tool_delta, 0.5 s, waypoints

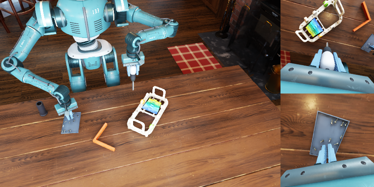R -388 1043 797, 0 100 0, -83 -1 -55, 7. L -21 795 914, 0 100 1, -97 0 -26, 34. Base. Camera 1074, 2 72 69, 100 -2 0

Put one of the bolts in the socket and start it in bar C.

R497501504501499505501 L500500499500500500466 B500500500
